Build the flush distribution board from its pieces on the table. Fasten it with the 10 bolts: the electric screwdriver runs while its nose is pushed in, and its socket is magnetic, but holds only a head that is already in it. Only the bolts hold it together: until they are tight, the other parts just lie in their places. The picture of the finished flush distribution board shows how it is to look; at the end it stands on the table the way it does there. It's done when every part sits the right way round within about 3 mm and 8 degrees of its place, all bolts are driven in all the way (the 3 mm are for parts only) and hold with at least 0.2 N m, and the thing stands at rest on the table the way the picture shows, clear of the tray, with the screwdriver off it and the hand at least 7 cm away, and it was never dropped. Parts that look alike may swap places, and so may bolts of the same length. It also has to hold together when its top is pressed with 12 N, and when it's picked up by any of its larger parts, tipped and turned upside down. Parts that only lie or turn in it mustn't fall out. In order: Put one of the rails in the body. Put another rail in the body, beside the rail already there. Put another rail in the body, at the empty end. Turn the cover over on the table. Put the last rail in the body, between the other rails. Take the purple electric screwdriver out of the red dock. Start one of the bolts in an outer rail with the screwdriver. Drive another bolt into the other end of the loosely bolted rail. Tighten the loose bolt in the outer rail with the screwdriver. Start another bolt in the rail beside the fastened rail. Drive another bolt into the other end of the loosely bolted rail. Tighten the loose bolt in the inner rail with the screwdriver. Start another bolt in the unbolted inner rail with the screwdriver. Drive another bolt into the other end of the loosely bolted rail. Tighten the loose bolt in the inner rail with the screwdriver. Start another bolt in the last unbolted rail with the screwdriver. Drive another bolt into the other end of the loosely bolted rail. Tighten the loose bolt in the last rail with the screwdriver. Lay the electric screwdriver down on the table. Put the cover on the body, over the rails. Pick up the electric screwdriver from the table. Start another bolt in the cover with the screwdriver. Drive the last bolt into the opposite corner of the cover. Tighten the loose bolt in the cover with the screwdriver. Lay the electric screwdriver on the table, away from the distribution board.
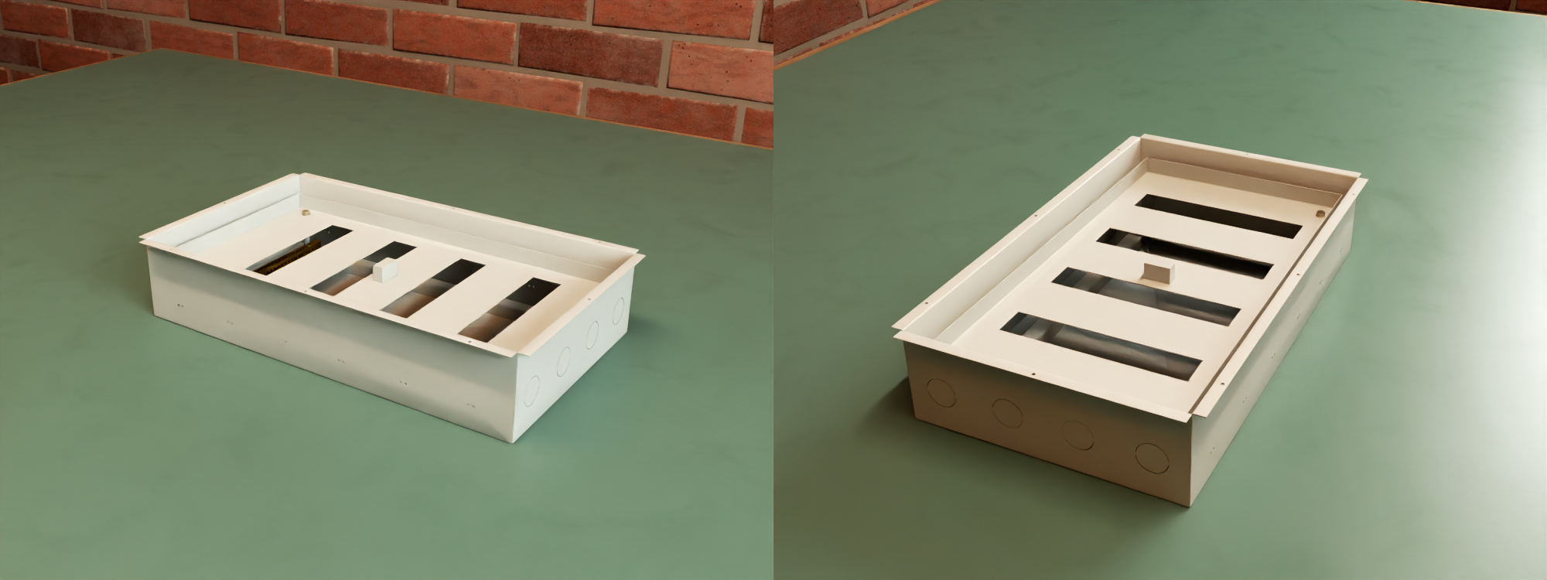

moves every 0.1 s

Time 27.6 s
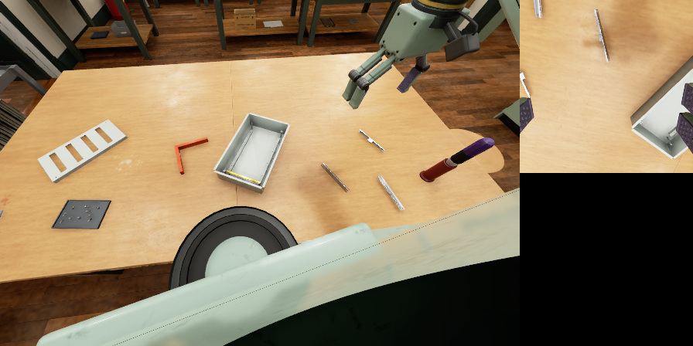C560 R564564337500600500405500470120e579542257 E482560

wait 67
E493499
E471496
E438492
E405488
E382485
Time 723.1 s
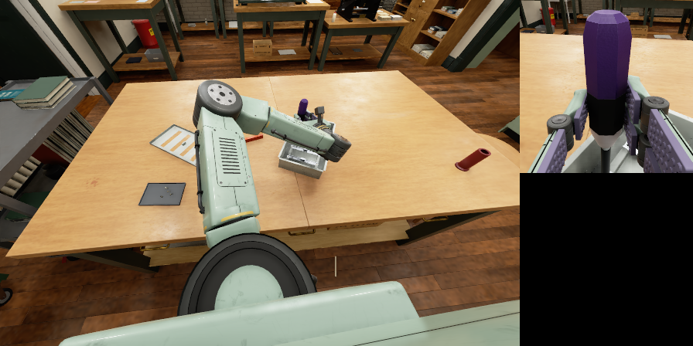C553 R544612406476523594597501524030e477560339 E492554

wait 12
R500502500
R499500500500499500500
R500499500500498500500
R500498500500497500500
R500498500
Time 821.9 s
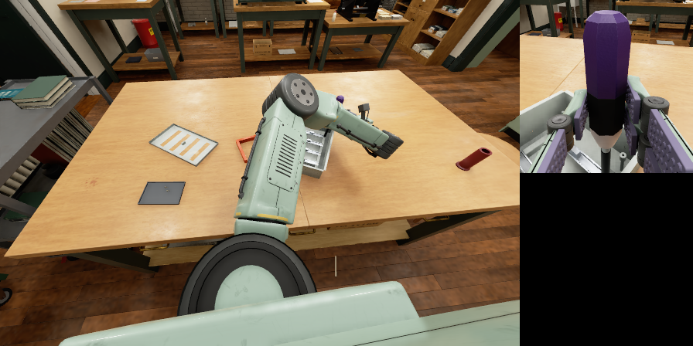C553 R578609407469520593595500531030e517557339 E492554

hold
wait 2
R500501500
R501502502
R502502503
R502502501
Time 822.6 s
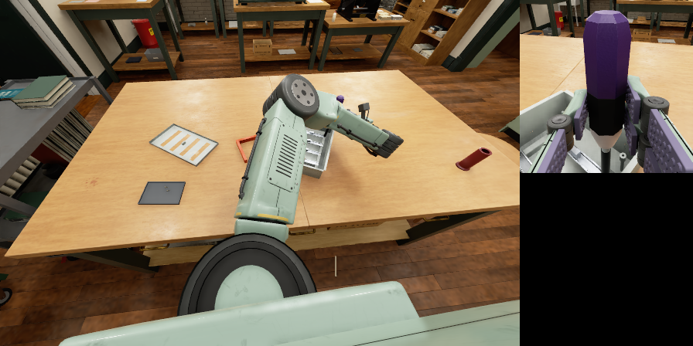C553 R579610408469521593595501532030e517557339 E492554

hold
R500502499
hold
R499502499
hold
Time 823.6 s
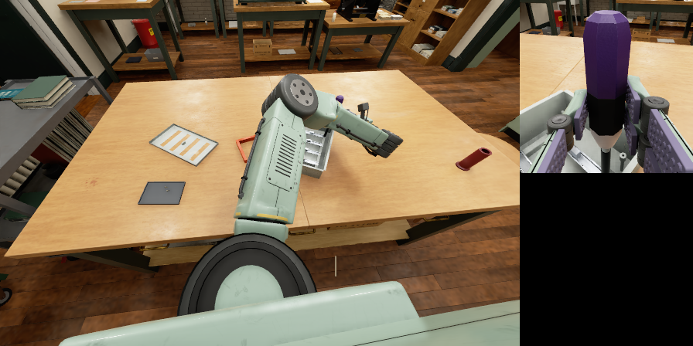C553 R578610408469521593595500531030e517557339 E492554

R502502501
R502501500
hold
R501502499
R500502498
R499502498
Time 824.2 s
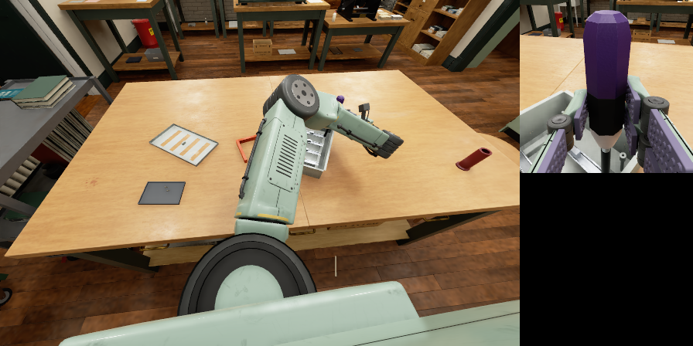C553 R579610408469520593595501531030e517557339 E492554

R499502498
R499502499
hold
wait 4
R501502500
R501504501
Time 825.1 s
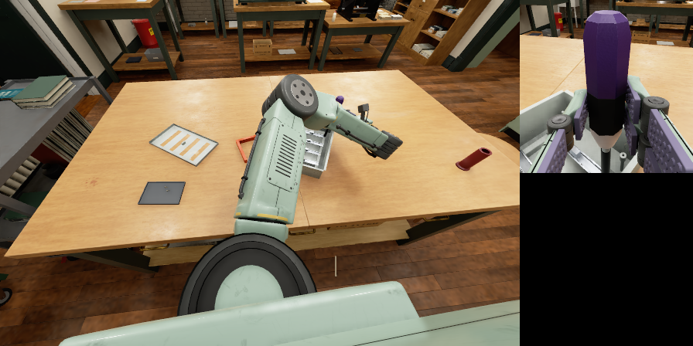C553 R578610408469520593595500531030e517557339 E492554

R500506500
R500507500
R500507500
R500506500
hold
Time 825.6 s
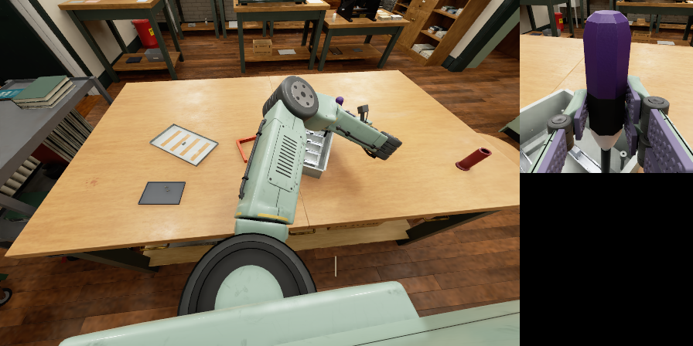C553 R578611408469519593595500531030e517558340 E492554

hold
hold
R500506501
hold
R500506501
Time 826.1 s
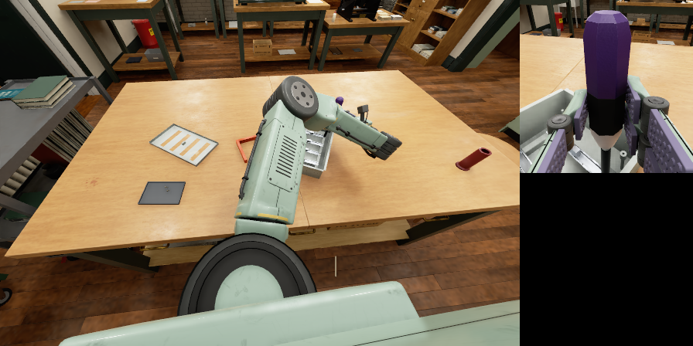C553 R578611408469520593595500531030e517558340 E492554

R500507501
hold
hold
hold
hold
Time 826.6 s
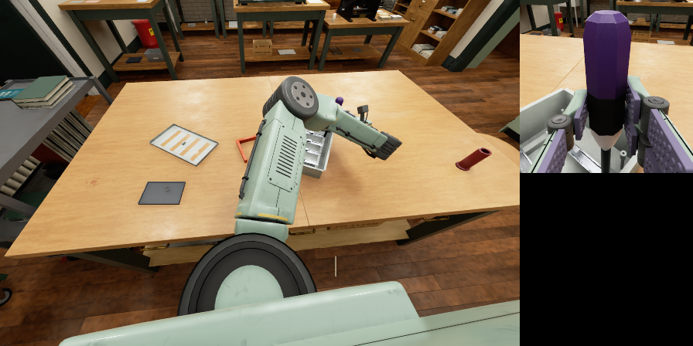C553 R578611408469520593595500531030e517558340 E492554

hold
hold
hold
hold
hold
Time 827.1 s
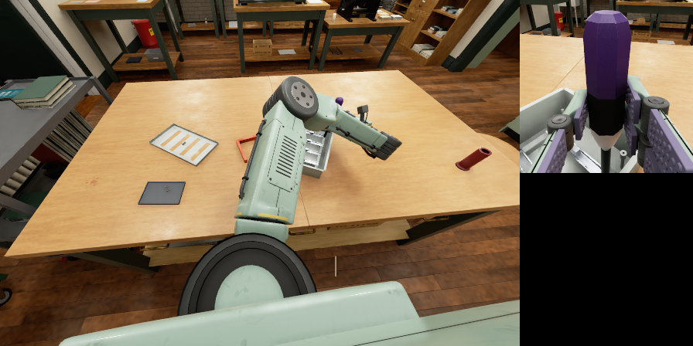C553 R578611408469520593595500531030e517558340 E492554

hold
hold
hold
hold
R500505500
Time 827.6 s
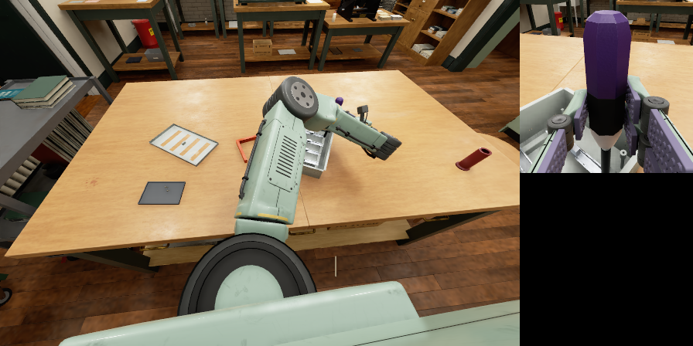C553 R578611408469520593595500531030e517559340 E492554

hold
hold
hold
hold
hold
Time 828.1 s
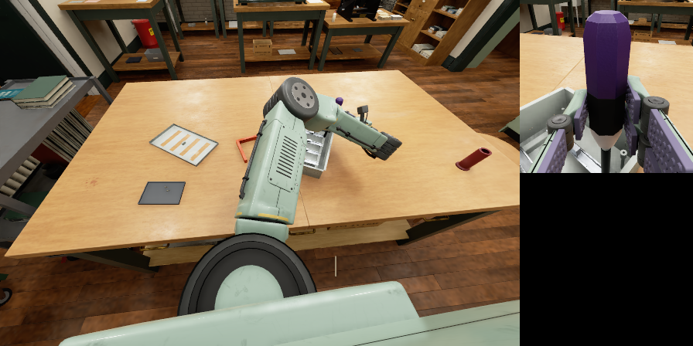C553 R578611408468520593595500532030e518559340 E492554

hold
hold
hold
hold
hold
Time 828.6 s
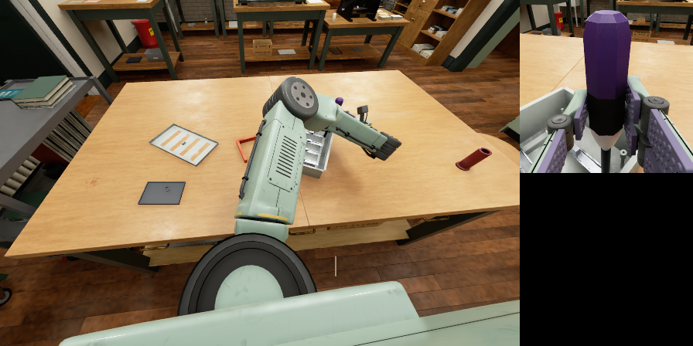C553 R578611408469520593595500531030e517559340 E492554

R501502501
R501501501499499500500
R501500500499498500500
R501500500499497499500
R501499500
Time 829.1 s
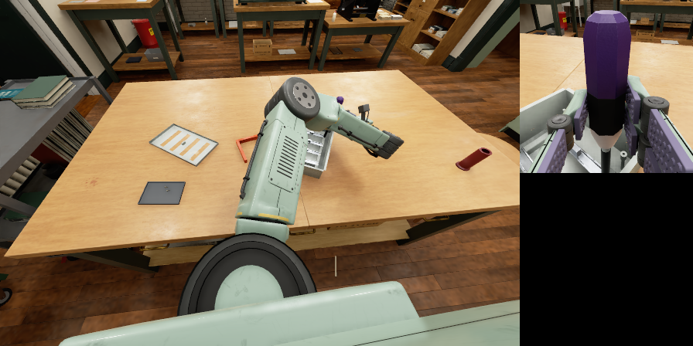C553 R578611408466520592594500534030e519559339 E492554

R501498500499499500500
R501496500500499500500
R501494500
R501493499500500499500
hold
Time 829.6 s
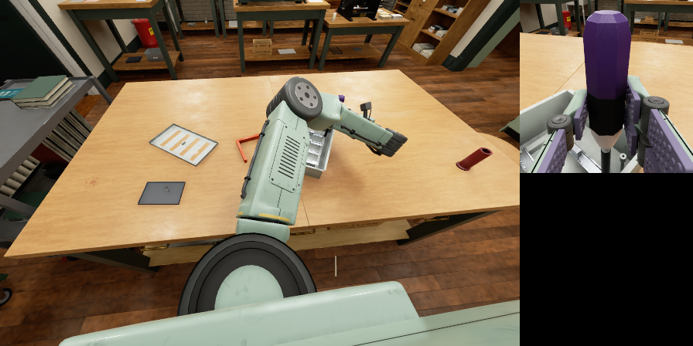C553 R579609408465521591593501535030e519558339 E492554

hold
hold
hold
hold
R499501500
R499503500
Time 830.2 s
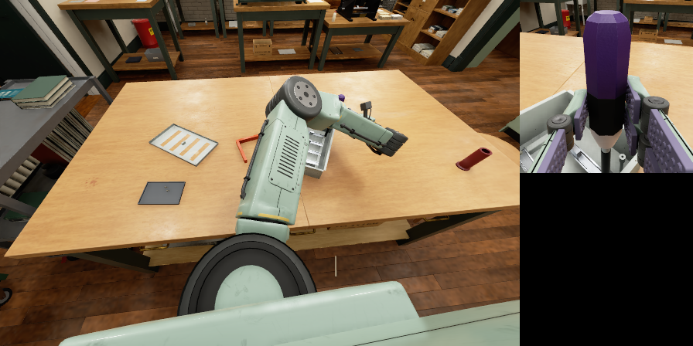C553 R579609408465521591594500535030e519558339 E492554

R500504500
R501503500e503499499
R501504500
R500505500500499500500
R500505500499498500500
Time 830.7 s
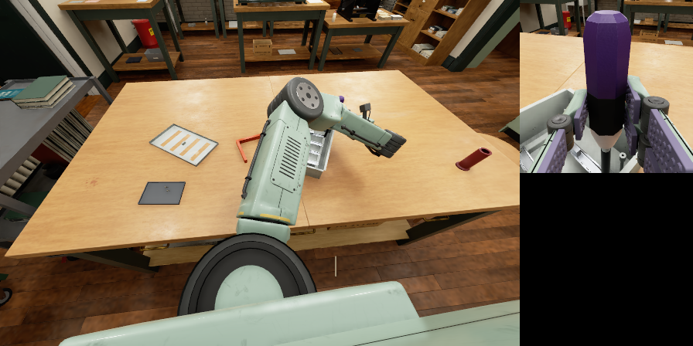C553 R579610408465520591593500536030e520559339 E492554

R500503500499497500500
R500501500
R500499500
R500498500
R500496500
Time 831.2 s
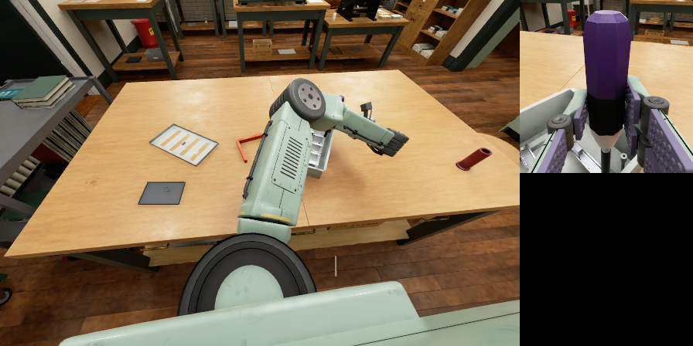C553 R579610408462521590592501539030e521559339 E492554

hold
hold
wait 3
R500500500
R500502500
R500503500
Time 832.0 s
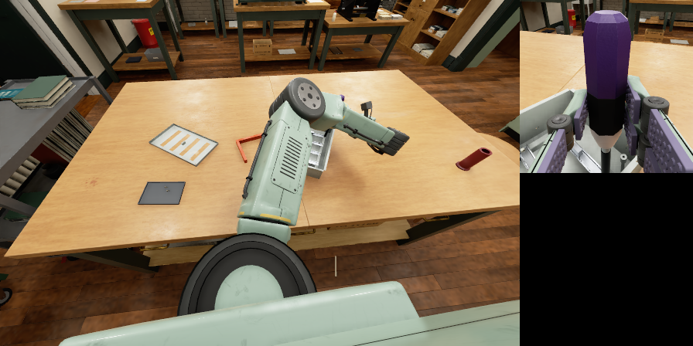C553 R579609408462521590592501539030e521559339 E492554

R500504500
R500504499
R500506499
R500507500500501500500
R499505500499504500500
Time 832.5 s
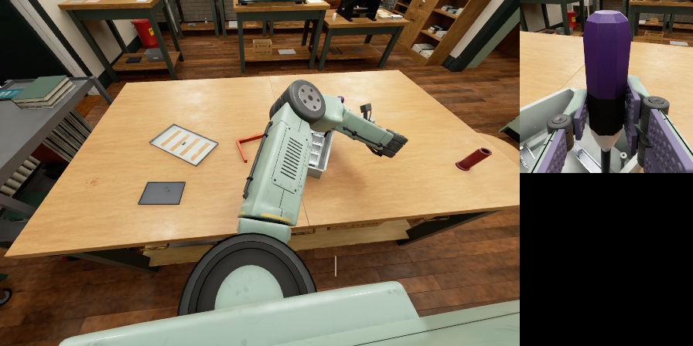C553 R579610408463520591592500538030e521560339 E492554

R499503500499505500500
R499501501
R500499501
R501496500
R501495500
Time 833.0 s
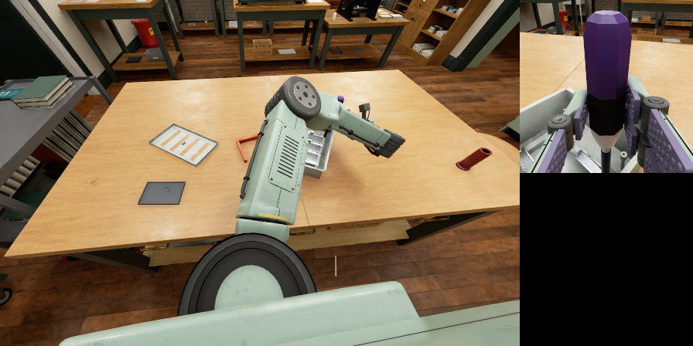C553 R578610408466521592594501534030e519558339 E492554

hold
hold
hold
hold
hold
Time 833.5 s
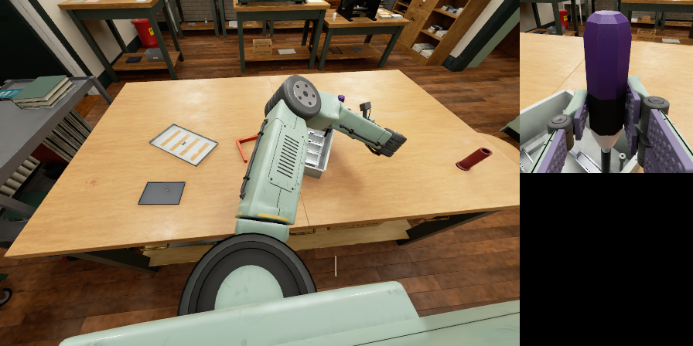C553 R579609408467521592594501534030e518558339 E492554

R500500499
R500502500
R500503500
R500504500
R500505500
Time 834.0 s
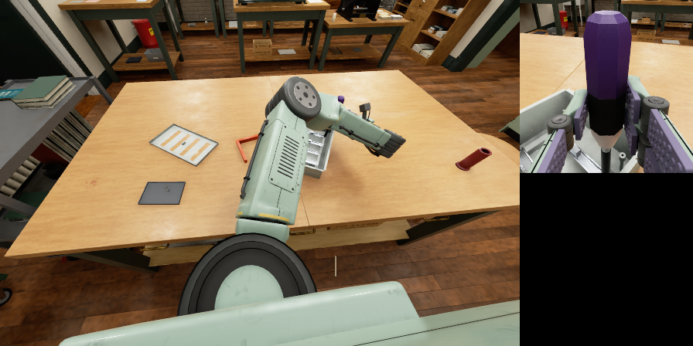C553 R579610408467520592594500534030e519558339 E492554

R500506500
hold
R499505500
hold
hold
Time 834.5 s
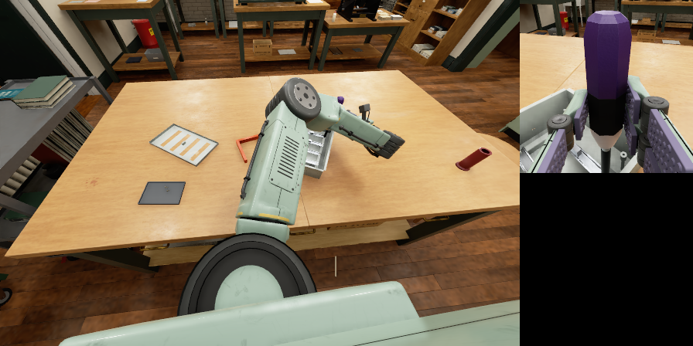C553 R579611408466520592594501534030e519559339 E492554

hold
hold
hold
hold
hold
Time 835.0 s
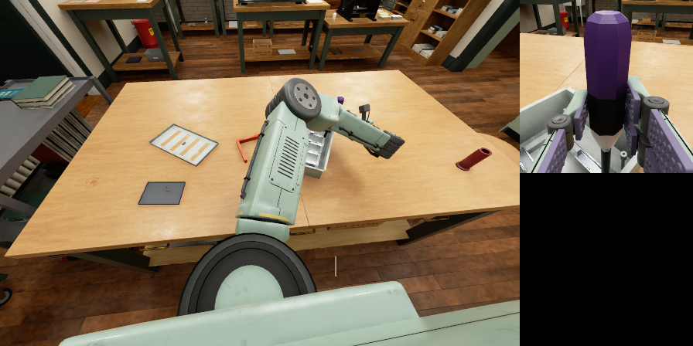C553 R579611408466520592594501534030e519559339 E492554

hold
hold
hold
hold
hold
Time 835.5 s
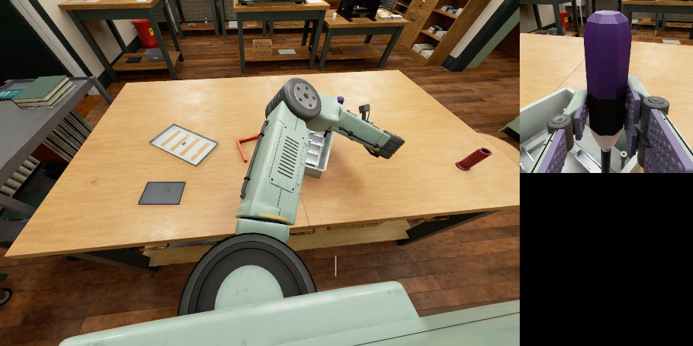C553 R579611408466520592594501534030e519559339 E492554

hold
hold
hold
hold
hold
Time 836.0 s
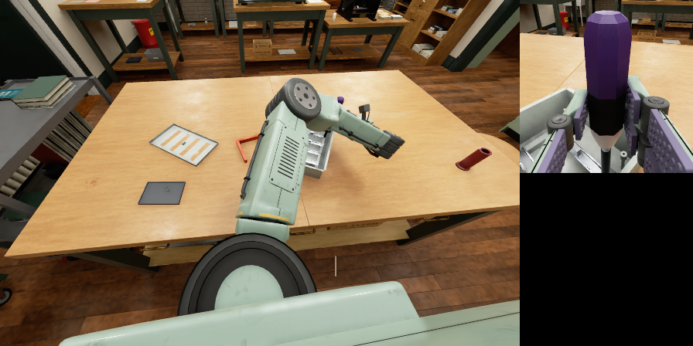C553 R579611408466520592594501534030e519559339 E492554

hold
hold
hold
hold
hold
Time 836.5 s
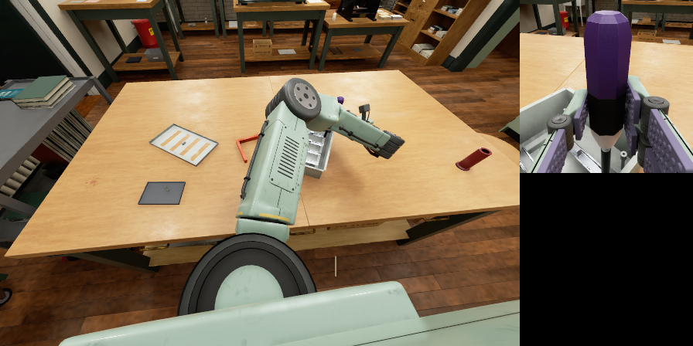C553 R579611408466520592594501534030e519559339 E492554

hold
hold
hold
hold
hold
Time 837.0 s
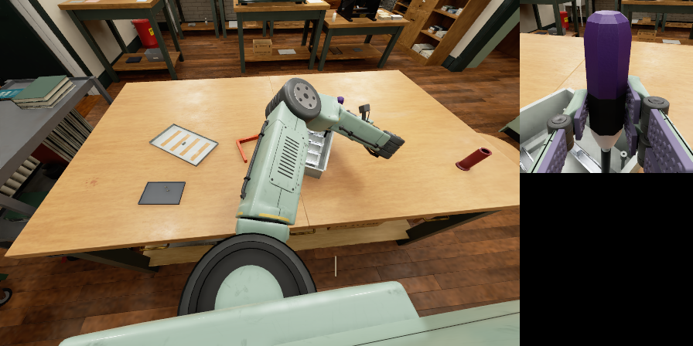C553 R579611408466520592594501534030e519559339 E492554

hold
hold
hold
hold
hold
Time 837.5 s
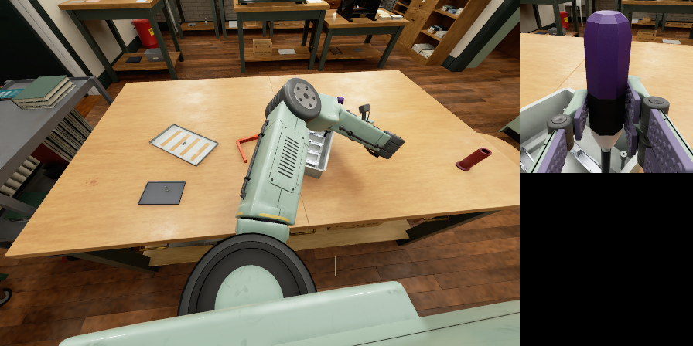C553 R579611408466520592594501534030e519559339 E492554

hold
hold
hold
hold
hold
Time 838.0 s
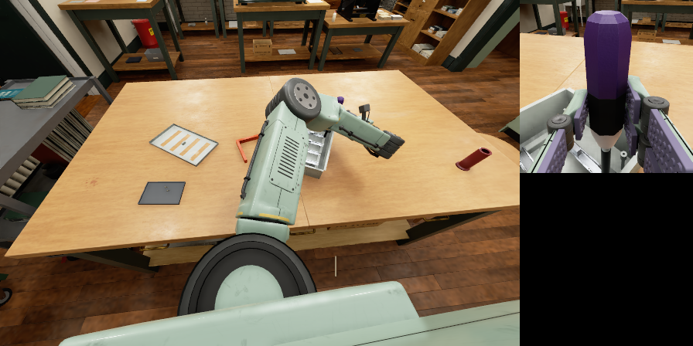C553 R579611408466520592594501534030e519559339 E492554

hold
hold
hold
hold
hold
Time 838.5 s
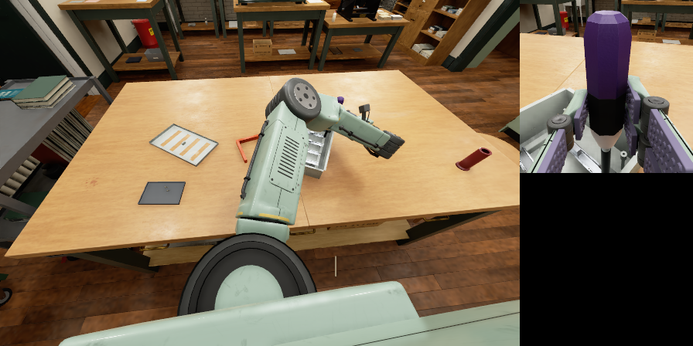C553 R579611408466520592594501534030e519559339 E492554

hold
hold
hold
hold
hold
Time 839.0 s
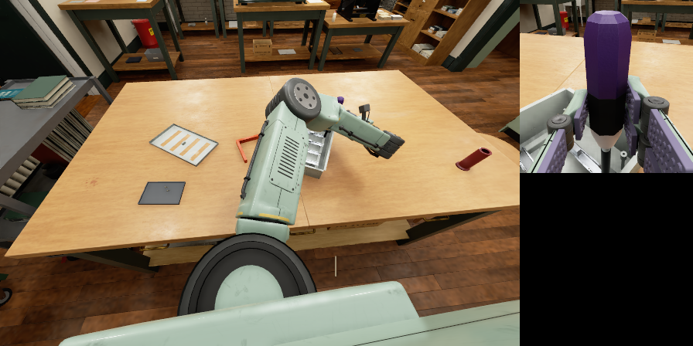C553 R579611408466520592594501534030e519559339 E492554

hold
hold
hold
hold
hold
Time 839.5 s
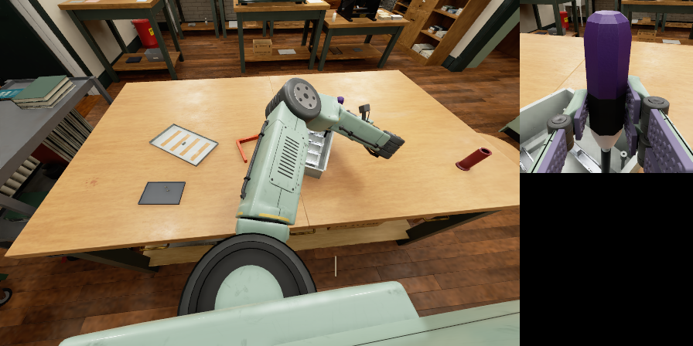C553 R579611408466520592594501534030e519559339 E492554

hold
hold
hold
hold
hold
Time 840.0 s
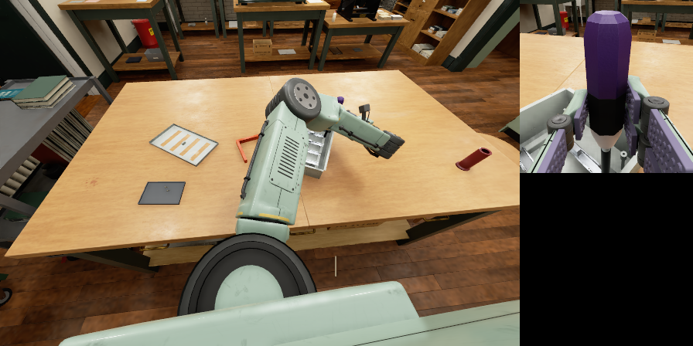C553 R579611408466520592594501534030e519559339 E492554

hold
hold
hold
hold
hold
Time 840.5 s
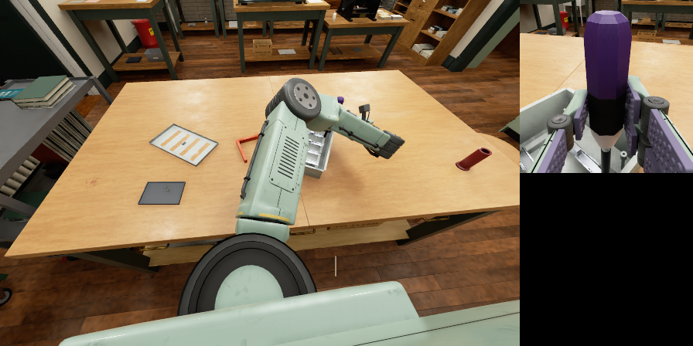C553 R579611408466520592594501534030e519559339 E492554

hold
hold
hold
hold
hold
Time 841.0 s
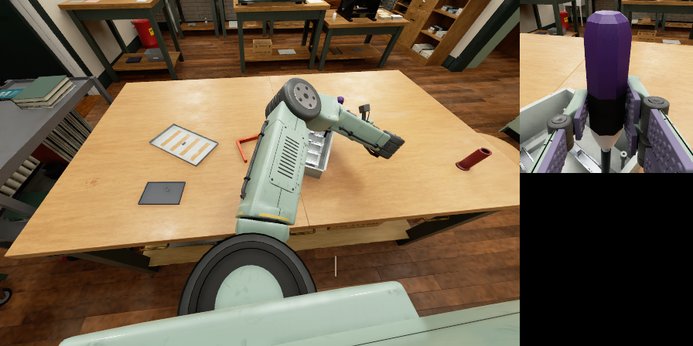C553 R579611408466520592594501534030e519559339 E492554

hold
hold
hold
hold
hold
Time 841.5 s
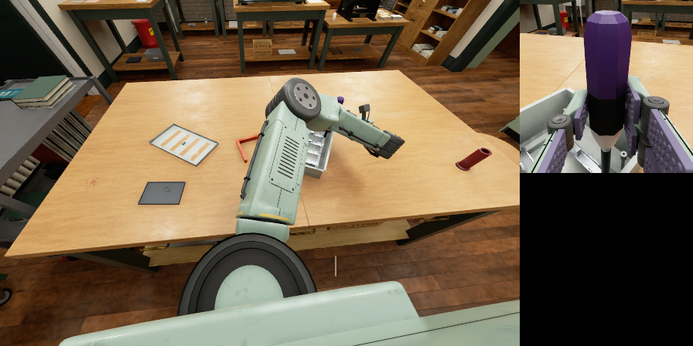C553 R579611408466520592594501534030e519559339 E492554

hold
hold
hold
hold
hold
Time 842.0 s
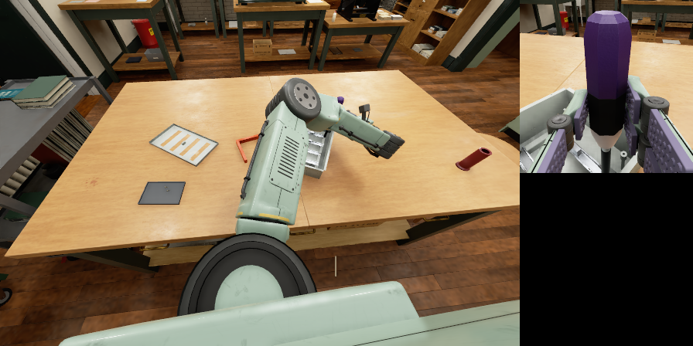C553 R579611408466520592594501534030e519559339 E492554

hold
hold
hold
hold
hold
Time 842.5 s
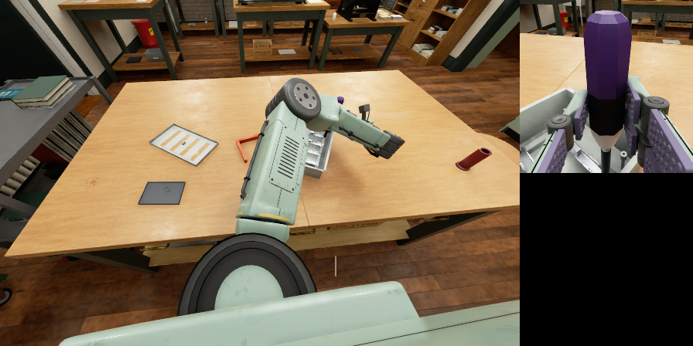C553 R579611408466520592594501534030e519559339 E492554

hold
R501502500
R501501500500499499500
R501501500500498499500
R501501500500497499500
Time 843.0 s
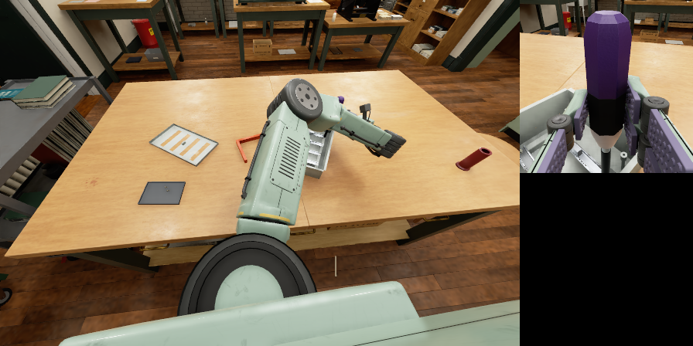C553 R579610408464520591593501536030e520559339 E492554

R500500500
R500499500500499499500
R500497500
R501496500
R501494500
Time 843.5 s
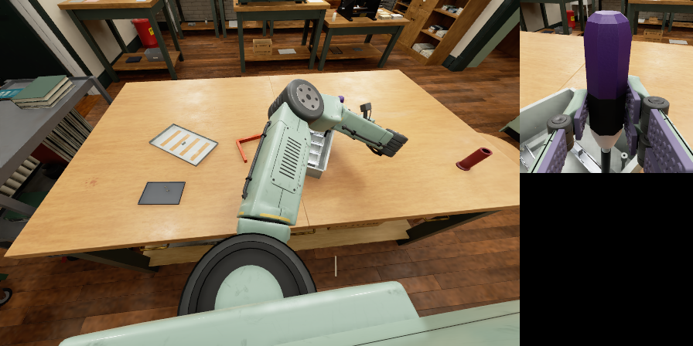C553 R579610408463521590593501538030e520559339 E492554

R501492499e501493498
hold
hold
hold
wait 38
R499500500
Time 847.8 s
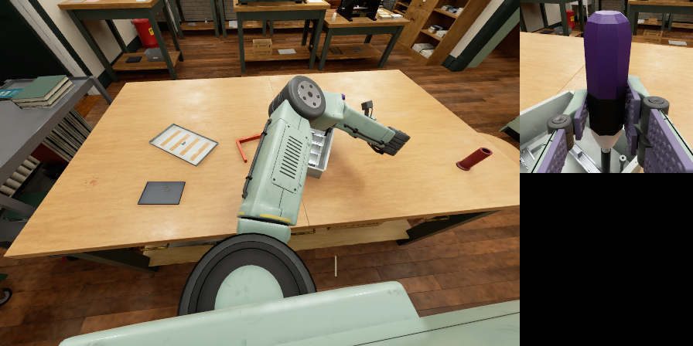C553 R579608408463521591593500538030e521558338 E492554

hold
hold
R500500500
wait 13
R500499500
hold
R500500500
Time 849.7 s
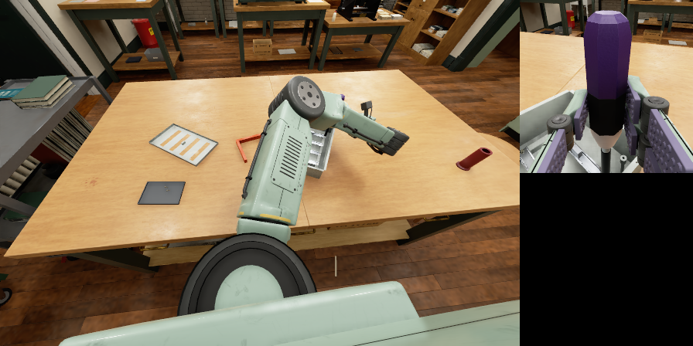C553 R579608408463521591593500538030e520558338 E492554

R500501500
R500502500
R500502500
R500502500
R499502500
R500499500
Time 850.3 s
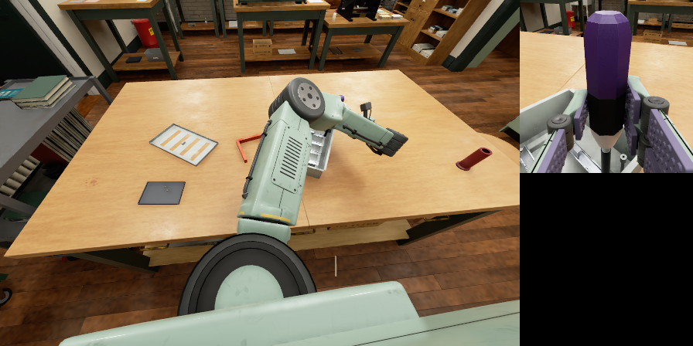C553 R579609408463520591593500538030e521559339 E492554

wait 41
R500500500
R500501500
hold
R501501499
R500501499
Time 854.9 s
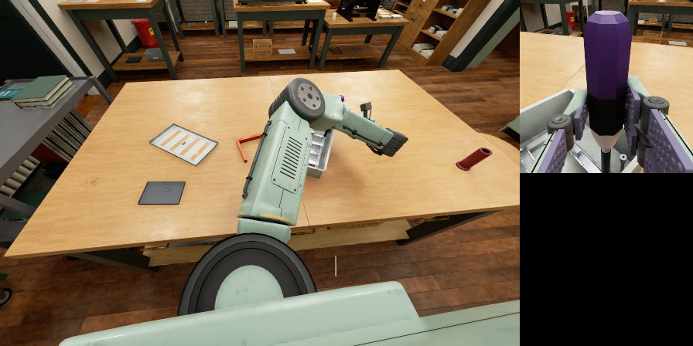C553 R579609408463520591593500538030e521559339 E492554

R499501499
R498501500
R498501501
R499501502
R500499502
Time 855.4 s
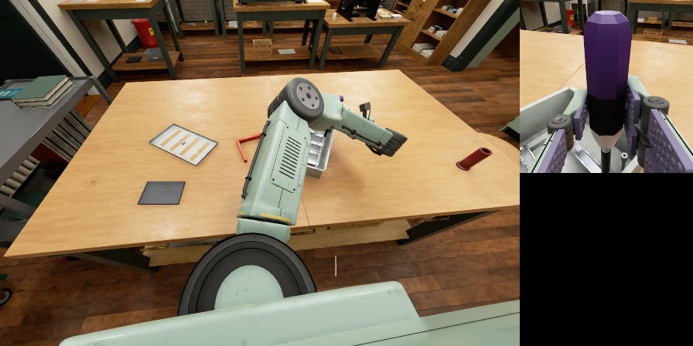C553 R578610408463521590593500538030e520559339 E492554

R501499501
R500500499
R500502499501500500500
R500503500
R500505501
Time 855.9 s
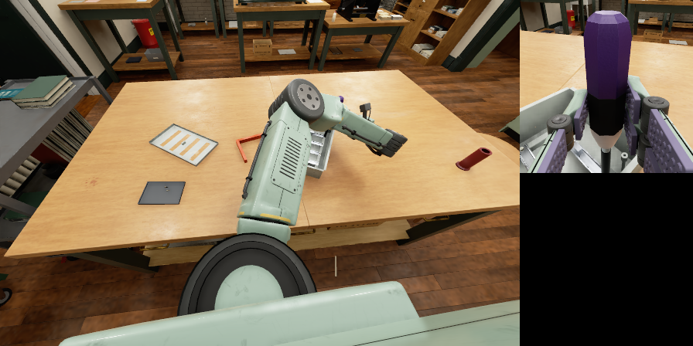C553 R578610408463521590592500538030e521559339 E492554

hold
R500504500
R500504500
hold
hold
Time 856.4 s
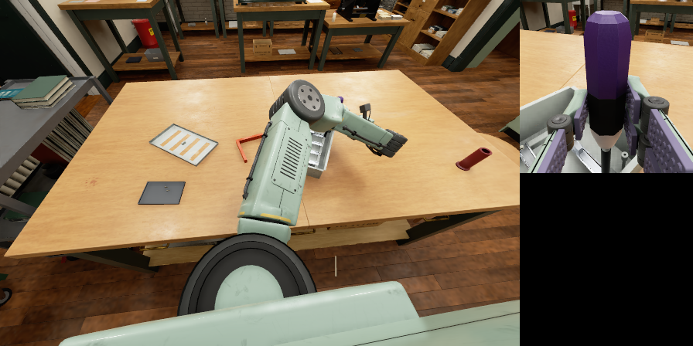C553 R578611408462521590592500539030e521560339 E492554

R501505501
hold
hold
hold
hold
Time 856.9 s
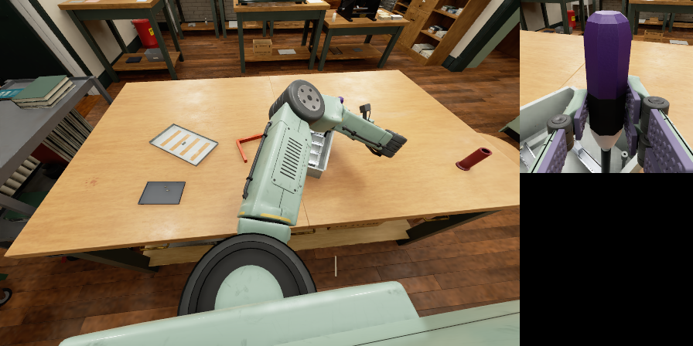C553 R579611408463521590592500538030e521560339 E492554

hold
hold
hold
hold
hold
